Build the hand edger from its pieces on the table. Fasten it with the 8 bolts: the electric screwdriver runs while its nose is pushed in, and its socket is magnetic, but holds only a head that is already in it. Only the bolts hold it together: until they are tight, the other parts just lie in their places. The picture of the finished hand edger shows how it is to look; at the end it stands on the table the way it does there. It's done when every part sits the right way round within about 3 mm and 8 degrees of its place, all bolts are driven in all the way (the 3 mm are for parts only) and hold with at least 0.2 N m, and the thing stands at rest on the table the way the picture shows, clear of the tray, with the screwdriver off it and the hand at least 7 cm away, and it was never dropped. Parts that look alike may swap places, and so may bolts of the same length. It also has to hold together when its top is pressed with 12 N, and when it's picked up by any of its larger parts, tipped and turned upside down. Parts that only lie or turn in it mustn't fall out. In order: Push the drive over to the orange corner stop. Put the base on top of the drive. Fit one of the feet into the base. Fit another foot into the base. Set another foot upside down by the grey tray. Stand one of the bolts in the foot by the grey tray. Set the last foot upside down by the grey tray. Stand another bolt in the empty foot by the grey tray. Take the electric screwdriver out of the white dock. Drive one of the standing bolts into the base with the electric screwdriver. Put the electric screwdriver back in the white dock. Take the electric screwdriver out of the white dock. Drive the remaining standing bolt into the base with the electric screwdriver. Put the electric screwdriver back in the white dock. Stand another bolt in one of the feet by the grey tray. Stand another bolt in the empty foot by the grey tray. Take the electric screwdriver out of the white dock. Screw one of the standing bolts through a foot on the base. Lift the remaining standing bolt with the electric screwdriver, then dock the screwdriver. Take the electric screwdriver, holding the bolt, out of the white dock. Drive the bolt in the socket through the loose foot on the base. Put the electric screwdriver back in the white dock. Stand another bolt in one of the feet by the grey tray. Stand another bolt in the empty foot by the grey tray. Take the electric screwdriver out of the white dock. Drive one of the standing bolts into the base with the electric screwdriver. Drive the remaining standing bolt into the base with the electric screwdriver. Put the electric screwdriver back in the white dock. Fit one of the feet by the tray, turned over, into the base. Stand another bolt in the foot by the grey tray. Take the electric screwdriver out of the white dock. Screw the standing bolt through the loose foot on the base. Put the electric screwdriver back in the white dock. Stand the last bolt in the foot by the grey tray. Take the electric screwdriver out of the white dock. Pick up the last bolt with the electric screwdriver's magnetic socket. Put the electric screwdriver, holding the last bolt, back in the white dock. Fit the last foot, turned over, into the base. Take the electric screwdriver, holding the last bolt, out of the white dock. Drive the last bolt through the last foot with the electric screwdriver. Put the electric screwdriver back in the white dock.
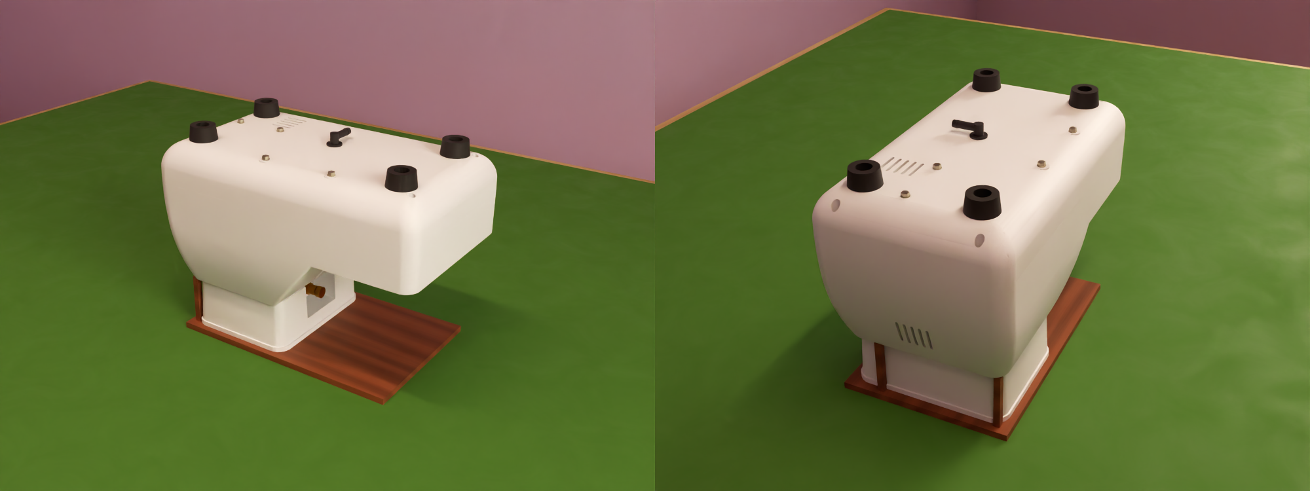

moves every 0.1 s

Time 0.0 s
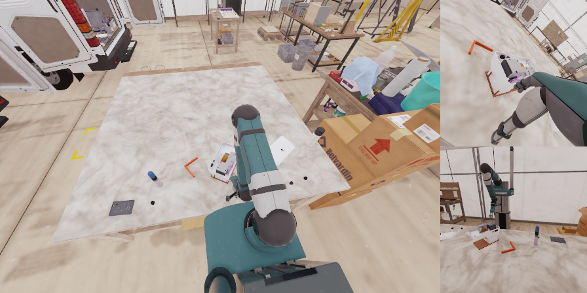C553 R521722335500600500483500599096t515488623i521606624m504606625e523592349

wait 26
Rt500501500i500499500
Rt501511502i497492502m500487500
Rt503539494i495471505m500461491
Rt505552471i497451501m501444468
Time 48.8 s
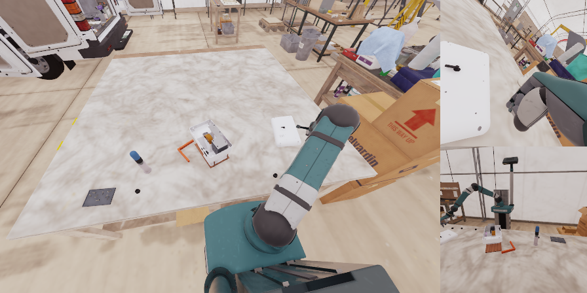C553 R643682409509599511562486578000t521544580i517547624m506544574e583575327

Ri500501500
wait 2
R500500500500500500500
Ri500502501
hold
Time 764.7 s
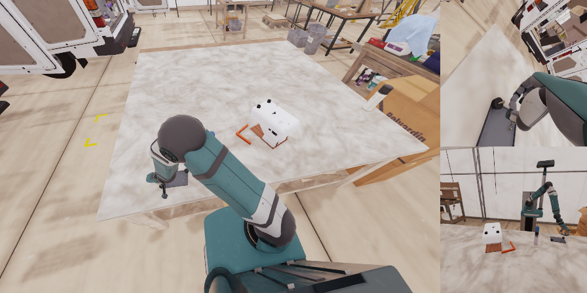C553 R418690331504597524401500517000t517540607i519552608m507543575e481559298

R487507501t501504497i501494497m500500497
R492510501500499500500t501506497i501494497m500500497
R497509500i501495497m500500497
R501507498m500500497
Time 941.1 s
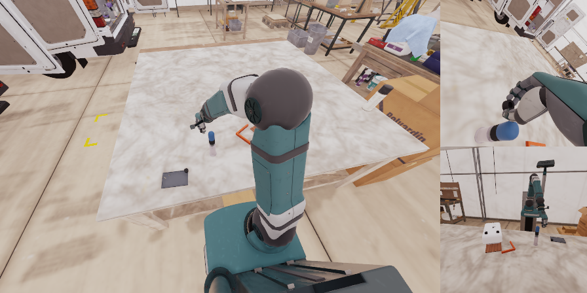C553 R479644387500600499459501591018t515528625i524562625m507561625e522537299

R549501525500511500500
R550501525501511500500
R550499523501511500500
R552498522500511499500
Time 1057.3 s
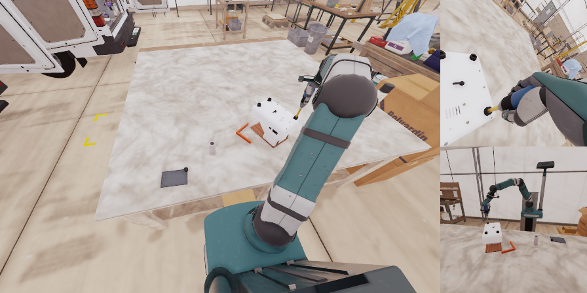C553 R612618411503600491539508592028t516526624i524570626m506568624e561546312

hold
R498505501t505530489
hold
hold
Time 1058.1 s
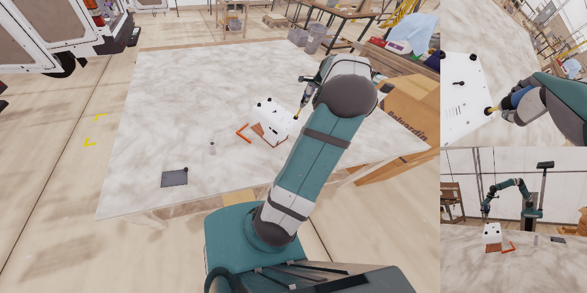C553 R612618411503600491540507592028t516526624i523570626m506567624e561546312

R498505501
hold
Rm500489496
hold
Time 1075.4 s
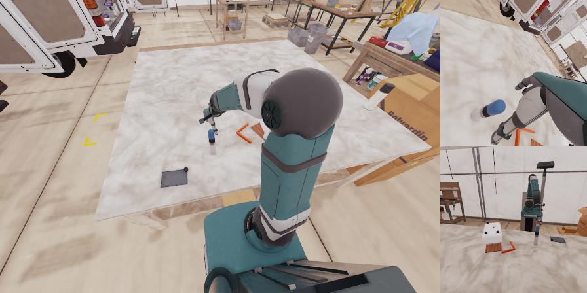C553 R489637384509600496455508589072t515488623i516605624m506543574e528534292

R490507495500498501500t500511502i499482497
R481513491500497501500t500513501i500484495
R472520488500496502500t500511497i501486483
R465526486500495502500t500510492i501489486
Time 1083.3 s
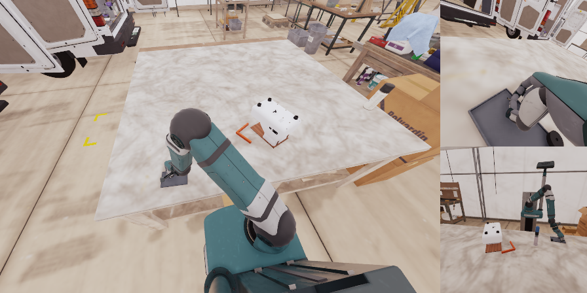C553 R426694344473595485450499586000t518541605i520552607m506545563e484563309

R502491511506490491500
R502492513507488490500
R502493513507488491500
R502494510506490493500
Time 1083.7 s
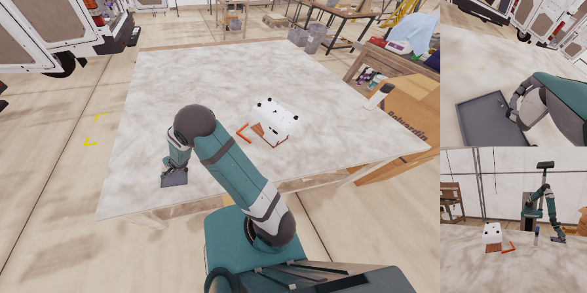C553 R427691349488599491436499577000t518541605i520552607m506545563e486561309

R502495507504493494500
R501496504502496497500
hold
hold
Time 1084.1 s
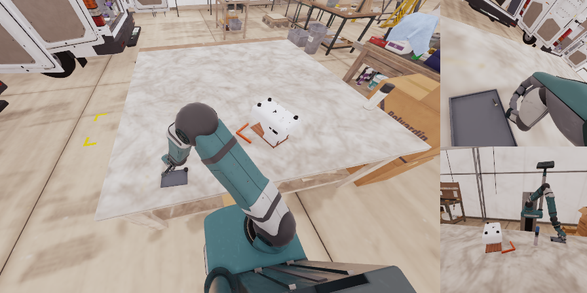C553 R428689351493600494431500572000t518541605i520552607m506545563e487560309

hold
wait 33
R498502497501499502500t500502499i500498499m500499502
R496505493503499504500t500497500i499504500m500499506
R493508491504499507500t500492501i499510501m500497509
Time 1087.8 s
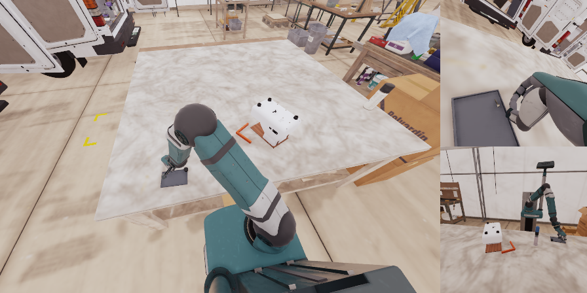C553 R427690350491599496430496571000t518540605i519553607m506544565e486561309

R492510490505499508500t500494501i499507501m500499505
R494511491504499507500t500492502i499508501m500500502
R496510493503499505500t500495501m500501504
R498510496
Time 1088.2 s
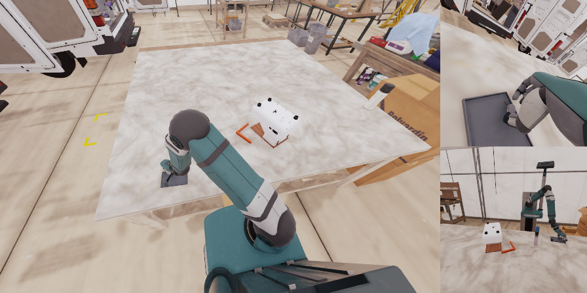C553 R424695347481598502430485570006t518531607i518563608m506543571e482565310

R500510498t500499499
R500506500
R500502500
hold
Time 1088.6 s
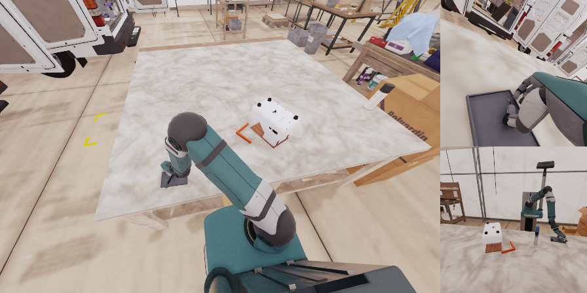C553 R424697346480598502430485569008t518531606i518564608m506543574e481568310

hold
Rt500499501
hold
R499500500
R499500499
hold
hold
Rt500499501
hold
hold
R500501500
R500502500
Rt500498501
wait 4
Rt500503501i500498500
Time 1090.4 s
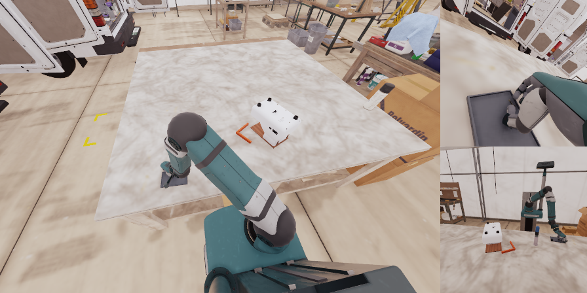C553 R423697346480598502430485569008t518530606i518564608m506543574e480568310

Rt500502500i500497499m500500499
Rt500504499i500496498m500500497
Ri500496498
Rt500503499m500500497
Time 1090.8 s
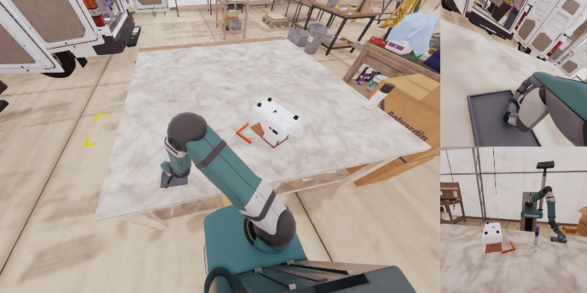C553 R424697346480598502430485569002t518534605i518559606m506543572e480568310

Ri500498500m500500497
Rt500502500i500498500m500500497
R500501500t500502500i500498500m500500497
Rt500501500m500500497
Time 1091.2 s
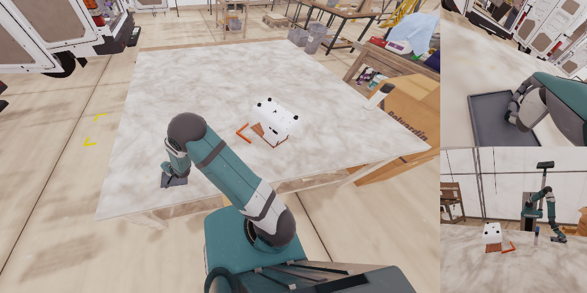C553 R424698346480598502430485569000t518537605i519557606m507543568e480568310

Rt500502500i500498500m500500497
Ri500498500m500500497
Rt500502500
R500501500m500501498
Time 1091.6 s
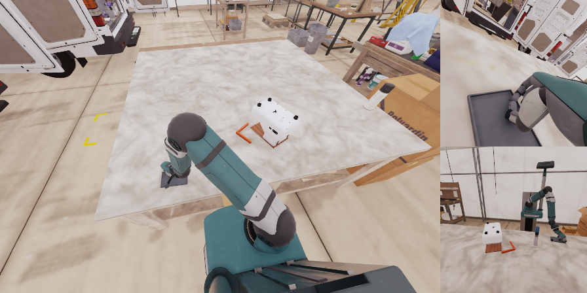C553 R424698346480598502430485569000t518539605i519555606m507543564e480568310

Rt500502500i500498500
R500501500m500501499
Rt500502500i500498500m500501499
R500502501
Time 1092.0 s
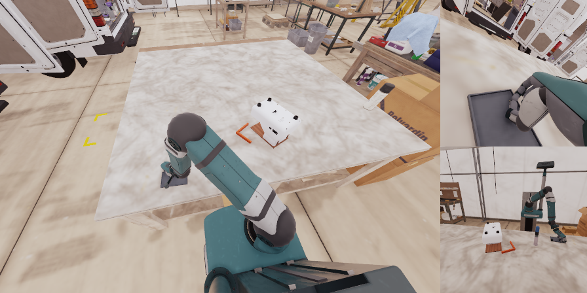C553 R424698346480598502430485569000t518540605i519554607m507545563e480568311

Rt500502500i500498500
Ri500498499
Ri500497499
hold
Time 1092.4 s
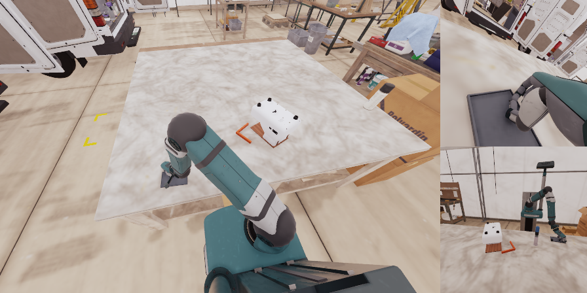C553 R424698346480598502430485569000t518540605i519554607m507545563e480568311

R499501500
hold
Rt500503499
hold
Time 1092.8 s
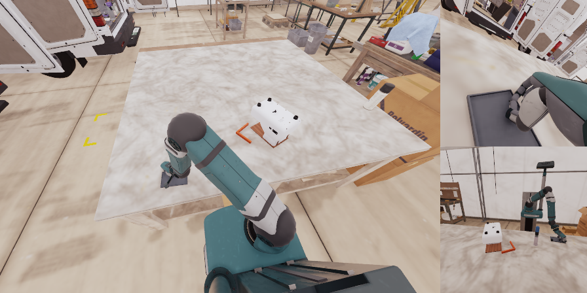C553 R423698346480598502430485569000t518540605i519554607m507545563e480568311

hold
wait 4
R500499500
R500496500
R500495500i501497498
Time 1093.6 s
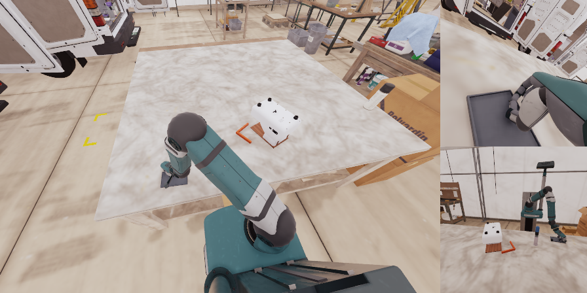C553 R424697346480598502430485569000t518540605i519554607m507545563e481568310

R501495500
hold
R500498500
hold
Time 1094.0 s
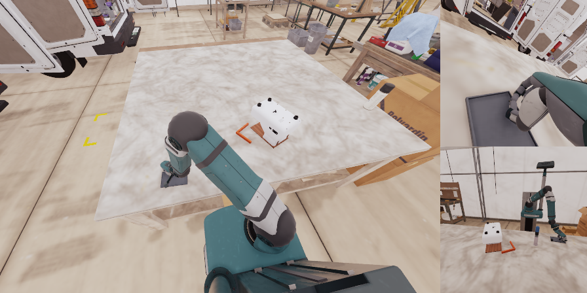C553 R424696346480598502430485569000t518540605i519554607m507545563e481566310

hold
hold
hold
R503494500501499499500
R507487502502498497500
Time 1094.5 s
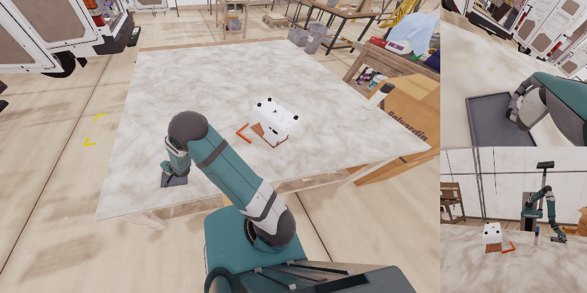C553 R424695346481598502429485569000t518540605i519554607m507545563e482565309

R516487504504495494500
R525491507507493490500
R531495508508491488500
R534497509508490487500
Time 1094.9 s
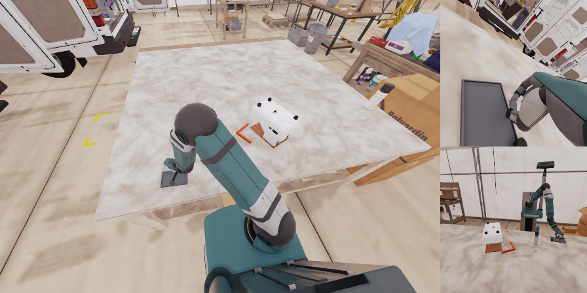C553 R432691349491599508422488562000t518540605i519554607m507545563e488560309

R535496510508490487500
R535495510507491487500
R528495509505493490500
R519496507503495493500
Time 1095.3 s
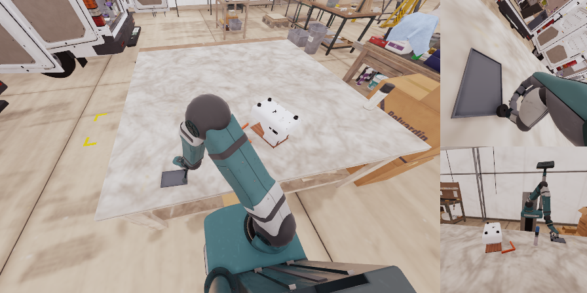C553 R448689353508598520412497548000t518540605i519554607m507545563e494555310

R511498505501497496500
R504499503501499498500
Rt501503499
hold
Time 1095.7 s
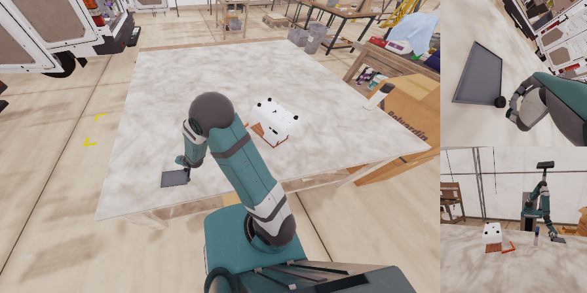C553 R451688354511597522411500546000t518541605i519554607m507545563e495554310

hold
hold
hold
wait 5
R500500500500500500500i500497499
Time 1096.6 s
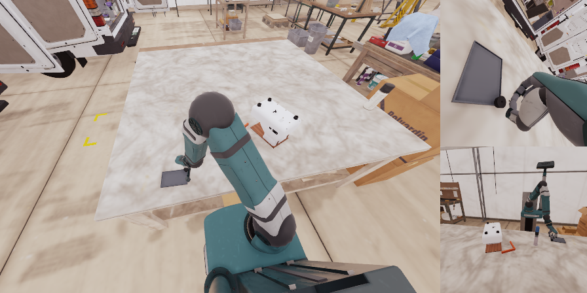C553 R451688354511597522411500546000t518541605i519554607m507545563e495554310

R500500499501498500500
R499500499504496499500
R499500499507492499500
R499501498510489498500
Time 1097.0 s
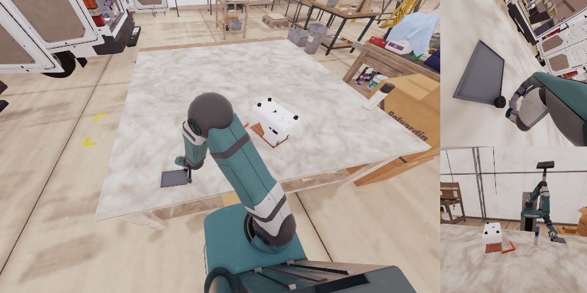C553 R451688354510595530407498538000t518540606i519553607m507545563e495554310

R500501497511487497500
R500501497512487497500
R500501497513487497500
R500502498513487497500
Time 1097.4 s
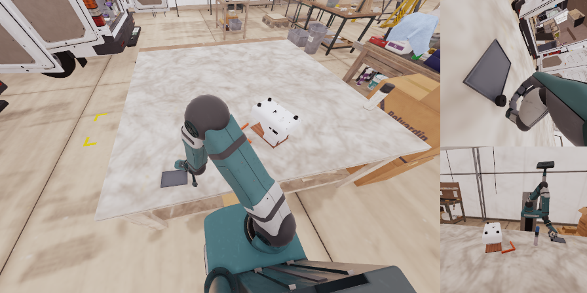C553 R451688354507587549402498519000t518540606i519553607m507545563e493556310

R499502499513488497500
R498502498513488497500
R499502498514488497500
R500502499514489497500
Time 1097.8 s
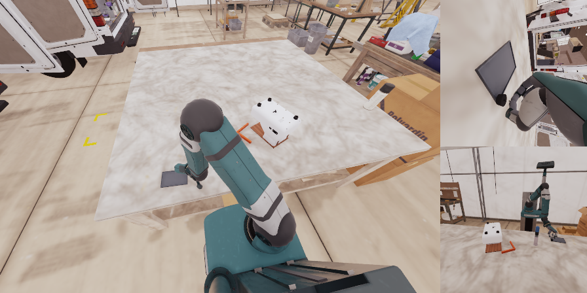C553 R450689354501575566400501501000t518540606i519553607m507545563e490559311

R500502499515490497500
R500502498516490498500i501497498
R500503498516491499500t500504498
R500503498516492500500
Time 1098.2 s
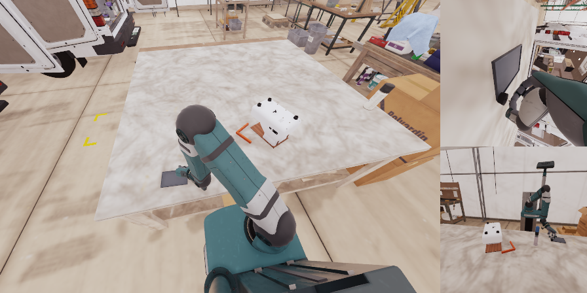C553 R449689354493558581401505487000t518541606i519553607m507545563e486565313

R501503498516493500500
R501503498516493500500
R500502498514495500500
R500501499510496500500
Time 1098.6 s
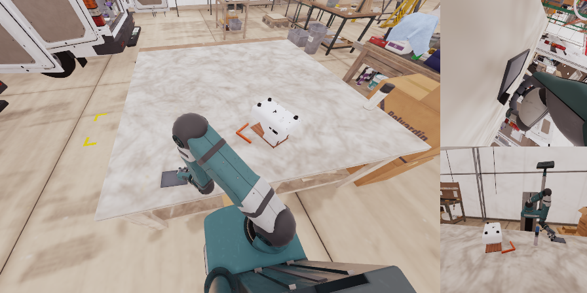C553 R449689353485541590402509480000t518541606i520553607m507545563e481573316

R500501499506498500500
hold
hold
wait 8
Rt501504498
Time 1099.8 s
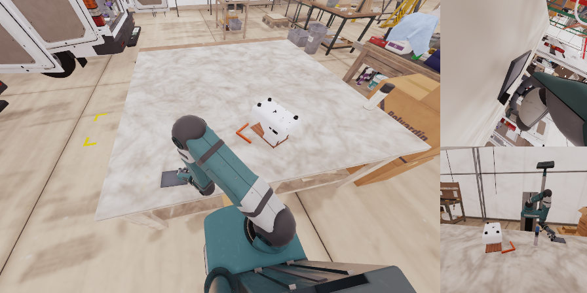C553 R449689353484536592403510479000t518541606i520553607m507545563e480576317

hold
hold
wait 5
R500500501
hold
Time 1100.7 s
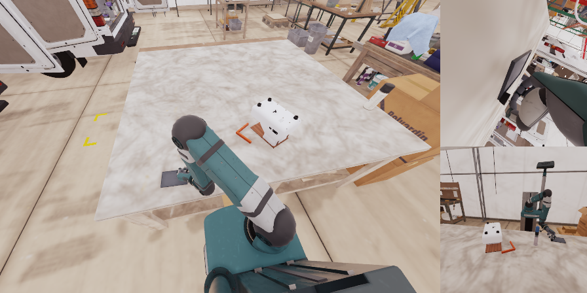C553 R449689353484536592403510479000t518541606i520553607m507545563e480576317

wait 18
R500501500
R500503500i500497499
R500503500
hold
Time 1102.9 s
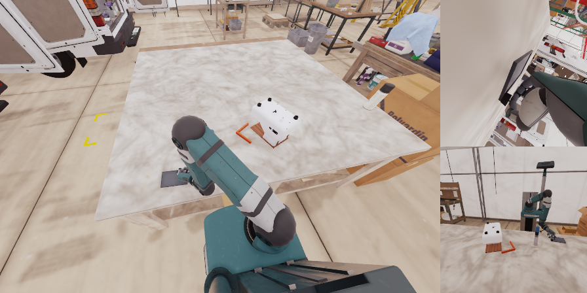C553 R449690353484536592403510479000t518541606i519553608m507545563e479577317

R500501500
hold
hold
hold
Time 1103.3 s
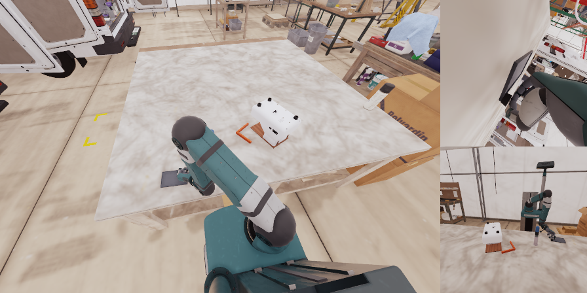C553 R449690353484536592403510479000t518541606i519553608m507545563e479577317

hold
hold
hold
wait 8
R500499500
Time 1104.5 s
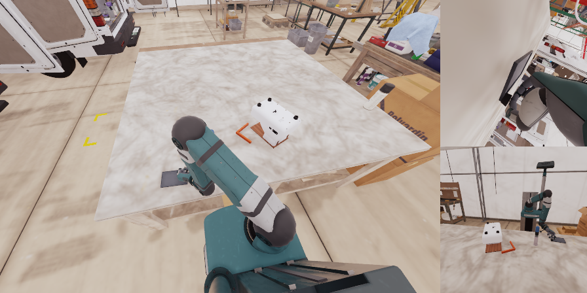C553 R449690353484536592403510479000t518541606i519553608m507545563e479577317

R500498500
hold
hold
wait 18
R500497500
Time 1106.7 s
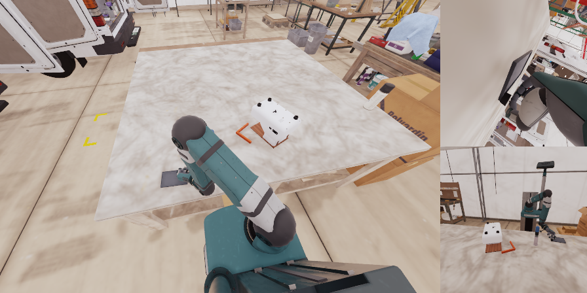C553 R449690353484536592403510479000t518541606i519553608m507545563e479576317

R500493500498501501500
R500493500495502502500
R501496500491504502500
R500498500487505503500
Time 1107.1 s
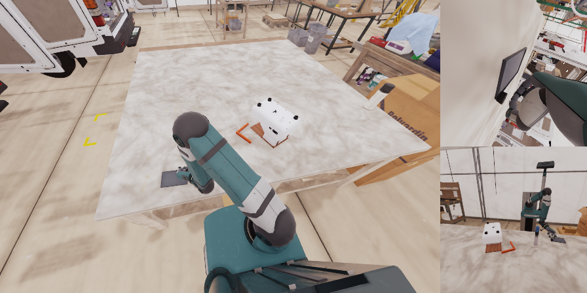C553 R449688353486544589402505482000t518541606i519553608m507545563e482572316

R500499500485507505500
R500498500484508505500
R500498500484508505500
R500497500484509505500
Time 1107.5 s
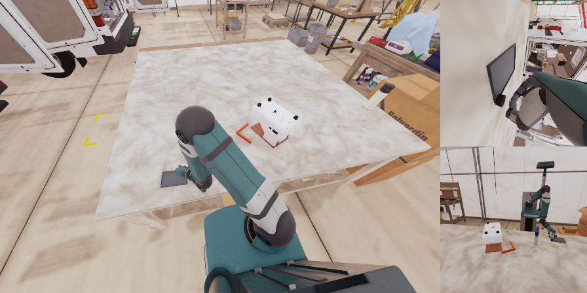C553 R449688353492563577400494494000t518541606i519553608m507545563e485566314

R499497500484509504500
R499497500484509504500
R500498500485510504500
R501498500485510504500
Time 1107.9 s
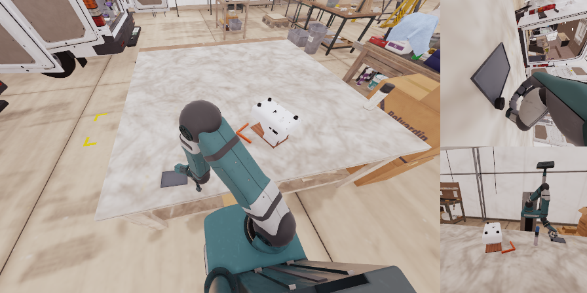C553 R449688352497577563401489509000t518541606i519553608m507545563e489560312

R501498501485511504500
R500499501485511504500
R500499501486511504500
R500499501486512504500
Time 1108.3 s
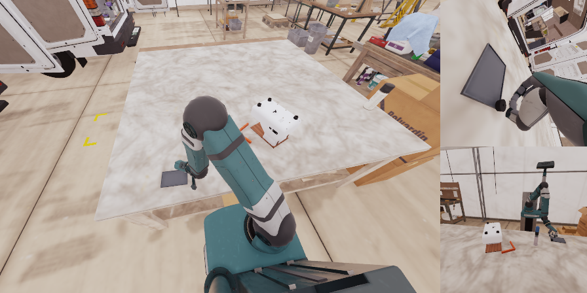C553 R450688352501590543406487530000t518541606i519553608m507545563e492557310

R500498501486512504500
R500498501486512503500
R501499500487512503500
R501499501487513503500
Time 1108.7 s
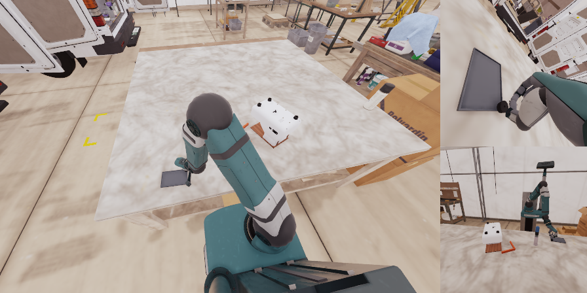C553 R450687351503597523414491550000t518541606i519553608m507545563e494554309

R500499502487513503500
R500499501488513503500
R501500501489513503500
R501500501491511502500
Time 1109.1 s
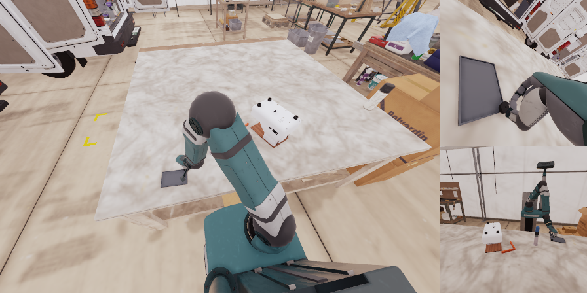C553 R450687351501600507424496565000t518541606i519553608m507545563e496553309

R501501500493508501500
R501500500496505500500
hold
R500500501500500500500
hold
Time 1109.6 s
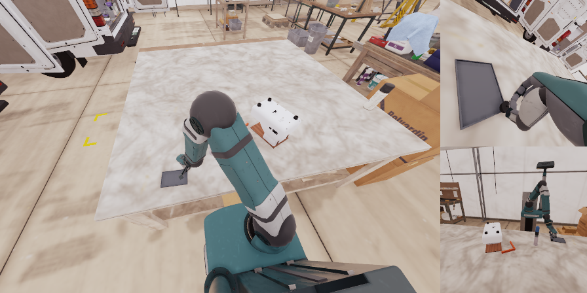C553 R450688351500600500430501571000t518541606i519553608m507545563e496553310

R500500500
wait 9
R500500501
R497503508500502501500
R494507517499504501500
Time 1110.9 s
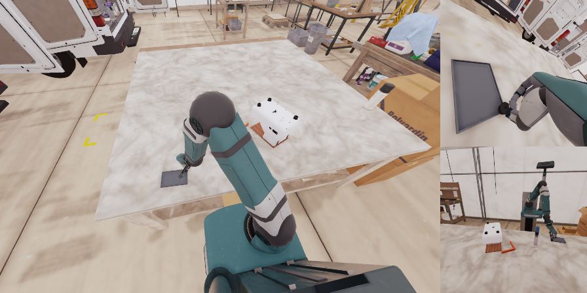C553 R449689353500600500431500572000t518541606i519553608m507545563e496554311

R492511528498506502500
R491513535498508502500
R492512533499507502500
R495510526499505502500
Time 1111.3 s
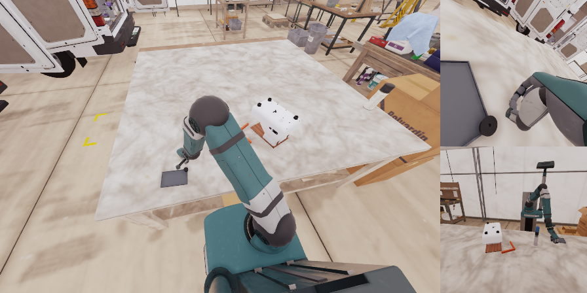C553 R446693365497600497438501578000t518541606i519553608m507545563e494561317

R497509516500503501500
R499509508500502501500
R500508503
R501507501
